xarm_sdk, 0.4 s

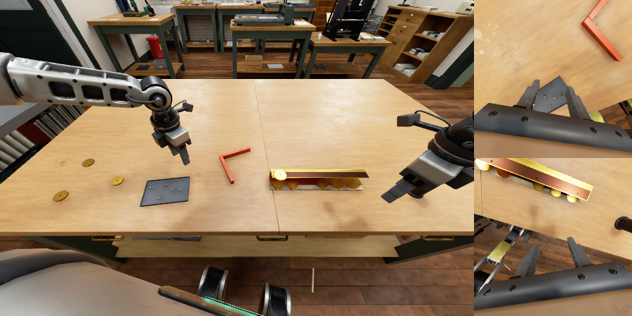R 385 -290 157, 0 0 -100, 70 -71 0, 56. L 409 281 95, 0 0 -100, -46 -89 0, 52. Base. Head 14 48. Camera 117 19 472, 65 16 -74, 24 -97 0
right.set_servo_cartesian([385.0, -289.8, 156.8, 179.9, -0.2, 44.8])
right.set_gripper_position(431)
left.set_servo_cartesian([409.2, 280.5, 94.9, 179.9, -0.1, -27.7])
left.set_gripper_position(398)
base.move(0.0, 0.0, 0.0)
head.move(13.9, 48.0)

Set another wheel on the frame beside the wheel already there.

right.set_servo_cartesian([385.1, -289.6, 157.3, 179.9, -0.2, 44.8])
left.set_servo_cartesian([400.2, 369.2, 92.4, 180.1, 0.1, -22.0])
left.set_gripper_position(385)
base.move(0.0, 0.1, 0.0)
head.move(13.8, 48.0)
